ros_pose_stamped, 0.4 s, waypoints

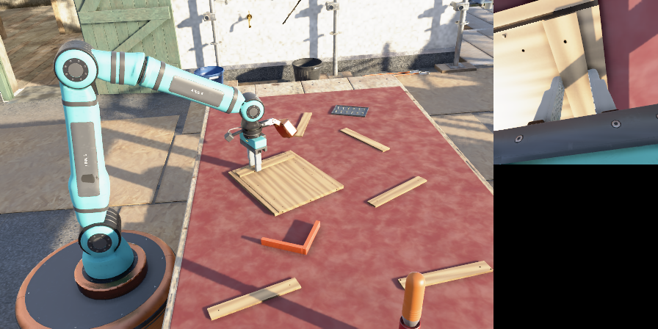R 619 138 25, 0 -1 -100, -49 87 -1, 33. Base. Camera 653 -1273 832, -4 87 -49, 100 0 -8
pose: {position: {x: 0.6193, y: 0.1376, z: 0.0252}, orientation: {x: -0.254, y: 0.967, z: -0.003, w: 0.000}}
gripper: {position: 0.0332}
base: {forward: 0.0000, left: 0.0000, turn_left: 0.000}

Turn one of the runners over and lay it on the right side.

pose: {position: {x: 0.6197, y: 0.1371, z: 0.0249}, orientation: {x: -0.254, y: 0.967, z: -0.004, w: 0.000}}
gripper: {position: 0.0483}
